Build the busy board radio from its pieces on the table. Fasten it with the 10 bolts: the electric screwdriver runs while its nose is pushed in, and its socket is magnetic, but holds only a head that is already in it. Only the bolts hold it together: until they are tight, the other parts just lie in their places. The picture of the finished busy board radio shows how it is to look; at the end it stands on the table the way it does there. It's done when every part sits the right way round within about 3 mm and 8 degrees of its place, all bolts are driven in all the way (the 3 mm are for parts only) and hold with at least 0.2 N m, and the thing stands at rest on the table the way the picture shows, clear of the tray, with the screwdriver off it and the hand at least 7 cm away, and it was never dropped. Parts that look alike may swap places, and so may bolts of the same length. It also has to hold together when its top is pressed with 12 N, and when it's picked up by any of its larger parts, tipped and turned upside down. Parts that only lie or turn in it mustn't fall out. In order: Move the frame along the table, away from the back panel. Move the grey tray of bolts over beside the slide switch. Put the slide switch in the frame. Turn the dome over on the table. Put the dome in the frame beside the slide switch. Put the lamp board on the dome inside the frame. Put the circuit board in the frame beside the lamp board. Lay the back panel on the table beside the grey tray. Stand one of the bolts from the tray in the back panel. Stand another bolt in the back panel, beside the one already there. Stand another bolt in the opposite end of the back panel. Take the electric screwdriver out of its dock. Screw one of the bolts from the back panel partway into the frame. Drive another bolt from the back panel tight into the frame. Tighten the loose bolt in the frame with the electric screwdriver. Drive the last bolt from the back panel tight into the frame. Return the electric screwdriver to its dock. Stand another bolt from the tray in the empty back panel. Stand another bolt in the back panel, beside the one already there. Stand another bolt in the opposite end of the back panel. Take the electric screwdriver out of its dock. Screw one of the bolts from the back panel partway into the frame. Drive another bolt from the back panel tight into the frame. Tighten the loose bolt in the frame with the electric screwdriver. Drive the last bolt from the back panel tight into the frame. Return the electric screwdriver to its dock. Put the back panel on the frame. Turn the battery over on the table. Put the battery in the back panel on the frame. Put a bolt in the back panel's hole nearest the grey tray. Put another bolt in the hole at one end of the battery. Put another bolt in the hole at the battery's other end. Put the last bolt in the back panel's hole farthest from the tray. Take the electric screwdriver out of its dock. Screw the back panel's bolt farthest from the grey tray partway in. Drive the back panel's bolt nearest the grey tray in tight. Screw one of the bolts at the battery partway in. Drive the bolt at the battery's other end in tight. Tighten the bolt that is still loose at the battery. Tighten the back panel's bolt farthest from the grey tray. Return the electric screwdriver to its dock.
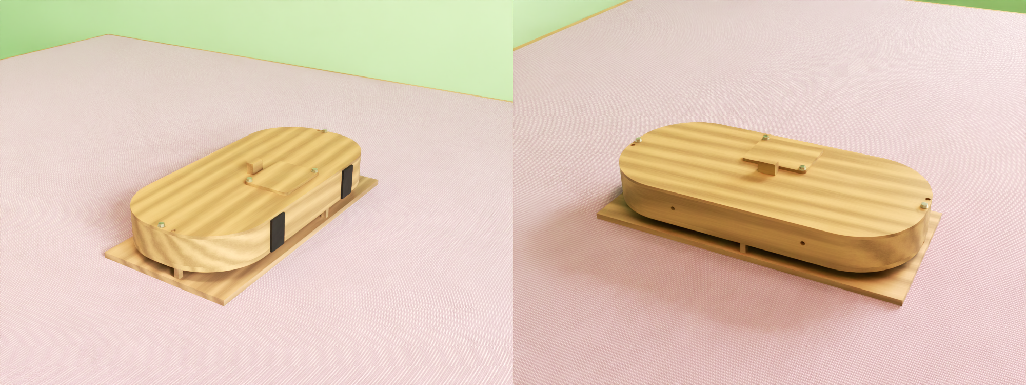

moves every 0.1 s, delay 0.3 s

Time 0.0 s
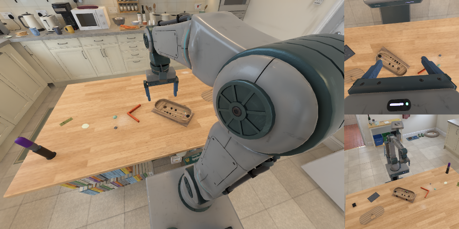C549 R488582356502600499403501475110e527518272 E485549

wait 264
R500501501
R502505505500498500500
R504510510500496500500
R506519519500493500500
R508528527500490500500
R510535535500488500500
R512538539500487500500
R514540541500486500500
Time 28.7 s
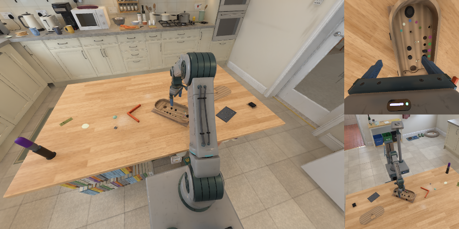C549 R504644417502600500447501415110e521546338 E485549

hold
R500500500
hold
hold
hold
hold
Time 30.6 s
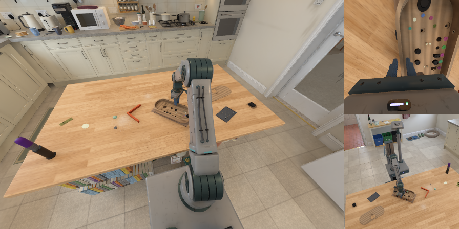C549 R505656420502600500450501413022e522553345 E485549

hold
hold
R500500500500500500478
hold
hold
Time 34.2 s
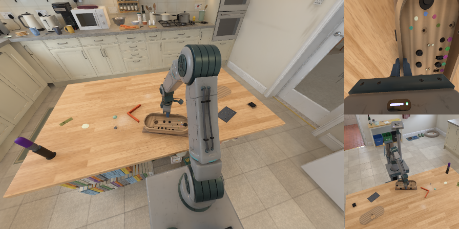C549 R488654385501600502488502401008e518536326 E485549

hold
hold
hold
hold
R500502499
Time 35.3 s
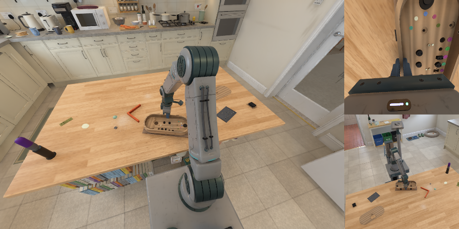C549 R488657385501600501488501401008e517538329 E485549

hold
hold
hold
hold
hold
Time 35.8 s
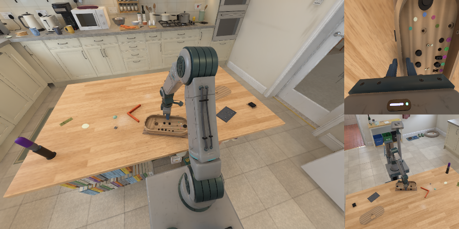C549 R488658385501600501488501401024e517538329 E485549

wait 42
R500495501
R500488501
R505477501500499500500
R512469501500498500500
R526469503500495500500
R541476505500491500500
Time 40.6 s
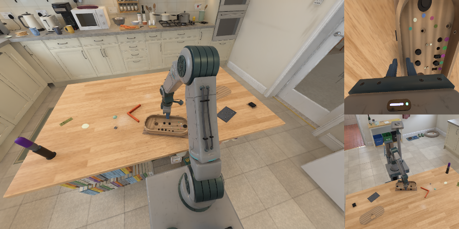C549 R489653385501600501488501401024e519536327 E485549

R552485506500489500500
R556489505500489500540
R556492505500489500540
R556493507500488500540
R555496507500488499540
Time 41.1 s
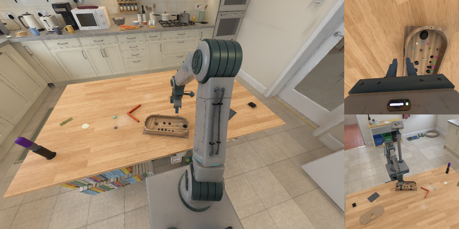C549 R509642386501600501503501400032e529531320 E485549

R555499507500488499540
R555501506500489500513
R556501507500489500500
R557501506500488500500
R556502506500488500500
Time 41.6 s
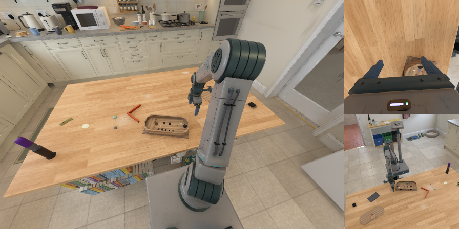C549 R538640389501600501524501403110e542532319 E485549

R556505506500489500500
R556507506500489499500
R555509506500489499500
R555510506501489499500
R553512507501489500500
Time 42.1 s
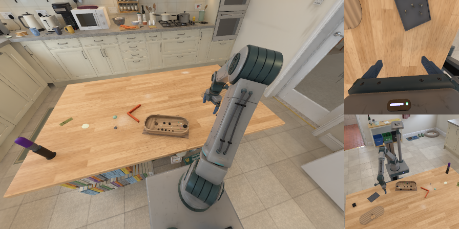C549 R567642391501600501543501410110e556538322 E485549

R551513507500489500500
R545513507500491500500
R537512505501492499500
R526509503501494499500
R517507502
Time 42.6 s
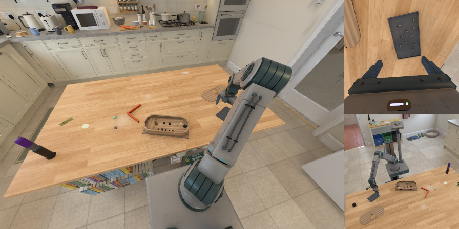C549 R592647394501600501559501419110e568546325 E485549

R508504501500499500500
R503501500
hold
hold
hold
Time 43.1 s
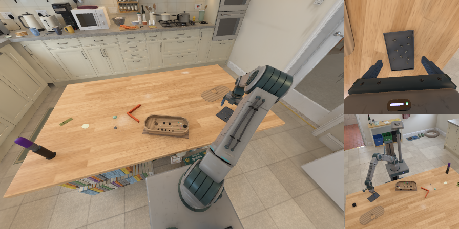C549 R602651395501600502564501423110e575553327 E485549

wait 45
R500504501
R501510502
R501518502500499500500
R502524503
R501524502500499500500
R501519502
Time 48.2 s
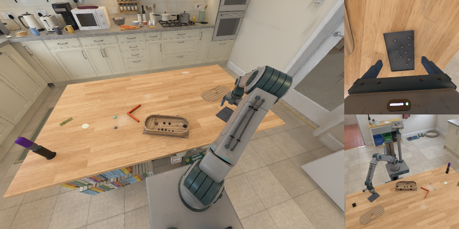C549 R602654395501600502564501423110e576555329 E485549

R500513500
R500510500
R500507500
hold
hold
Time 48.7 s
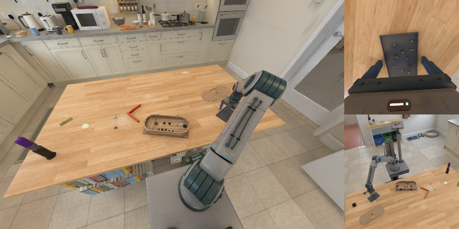C549 R603663396501600502565501424110e578559331 E485549

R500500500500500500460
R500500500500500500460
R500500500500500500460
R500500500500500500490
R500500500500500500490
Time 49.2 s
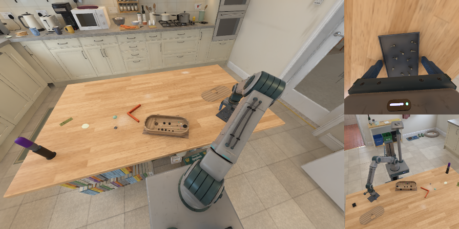C549 R603665396501600502565501424108e578560332 E485549

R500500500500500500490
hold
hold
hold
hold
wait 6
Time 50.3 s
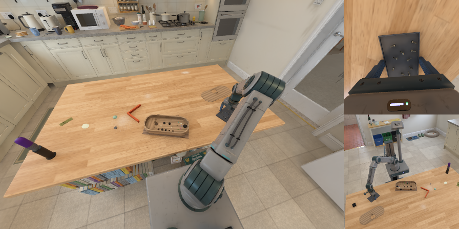C549 R603665396501600502565501424096e578560332 E485549

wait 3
R500496500
R500489499
R498476500500499500500
R494462500501498500500
R480457500501495500500
R463463498500491500500
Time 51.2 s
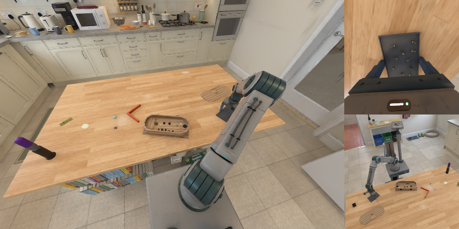C549 R603662396500600502565501424096e578558330 E485549

R449473496500487500500
R444481493500486500500
R444485492500486500500
R444487494500486500500
R444489495499486500500e474485495
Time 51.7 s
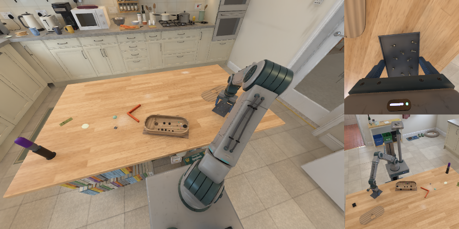C549 R587647394500600503576502435096e570548325 E485549

R445490494500486500500
R443491492500486500500
R442492490500487500500
R442495488500488500500
R443497486500489500500
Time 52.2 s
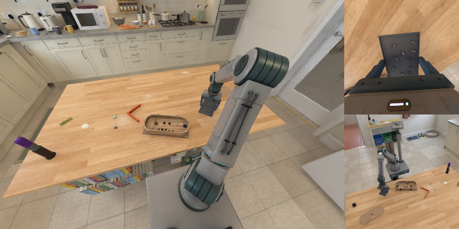C549 R556642390500600503591501458096e555537321 E485549

R445497484499489500500
R446495483499489500500
R445496482500489500500
R444498483500489501500
R443499484500489501500
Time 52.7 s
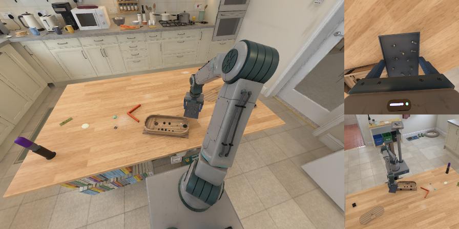C549 R531641383500600502597501475096e546533319 E485549

R444498486500489500500
R443496485500489500500
R444496484500489500500
R444496484500489500500
R444497484500489500500
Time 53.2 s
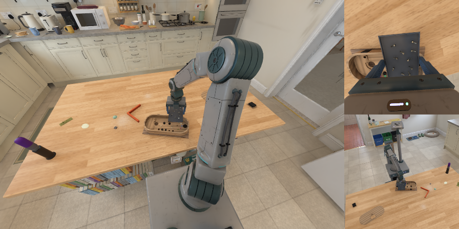C549 R503641374499600502600501495096e536531318 E485549

R443497484500489501500
R445497484500489501500
R446496484500489500500
R445496484500489500500
R446497484500489500500
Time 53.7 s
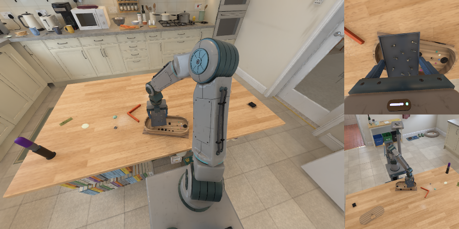C549 R472641365499600502599501517096e523533322 E485549

R447499482500488501500
R448500477500488501500
R448501472500487501500
R450502469500487500500
R453503469500487500500
